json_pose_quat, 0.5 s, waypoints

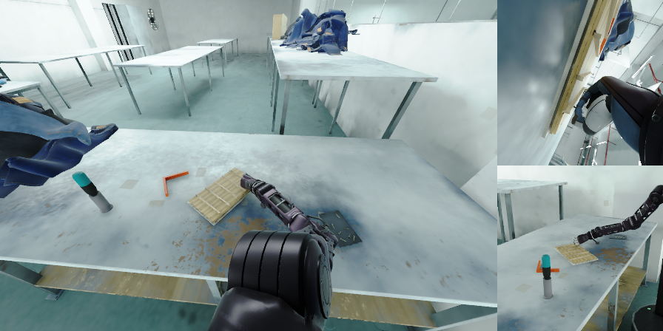R 283 -673 34, 12 -89 -44, 99 15 -3, 0, tips 15 33 90, 16 42 91, 5 37 61, -8 34 54, -18 33 48. Base. Head -70 39. Camera 78 -84 639, 26 -73 -63, -94 -33 0
{"arm": {"position": [0.283, -0.673, 0.034], "rotation": [0.391, 0.548, 0.649, -0.354], "gripper": 0.000, "thumb": [0.015, 0.033, 0.090], "index": [0.016, 0.042, 0.091], "middle": [0.005, 0.037, 0.061], "ring": [-0.008, 0.034, 0.054], "little": [-0.018, 0.033, 0.048]}, "base": [0.000, 0.000, 0.000], "head": [-1.230, 0.682]}

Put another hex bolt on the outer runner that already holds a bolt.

{"arm": {"position": [0.282, -0.674, 0.050], "middle": [0.005, 0.037, 0.060], "ring": [-0.008, 0.034, 0.053]}, "head": [-1.228, 0.682]}
